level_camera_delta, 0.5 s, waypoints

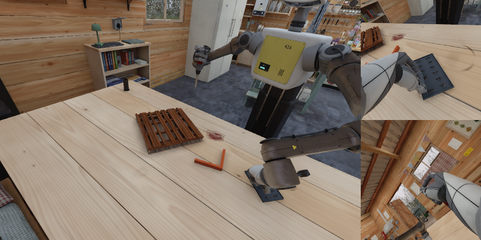R 174 191 853, 55 -19 -82, -81 -38 -45, 0, tips 25 84 119, 25 93 111, 6 53 84, -12 47 80. L 388 575 387, 34 94 -8, 20 -16 -97, 0, tips 19 -44 122, 20 -56 123, 7 -48 69, -11 -46 61. Base. Camera 605, 5 57 82, 100 -9 0

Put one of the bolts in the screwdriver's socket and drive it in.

R492505473498499496501t503512489i500488496m500500497r500501497 L479468519489469498501t500496498i500504498m500500500r500501501 B500500500
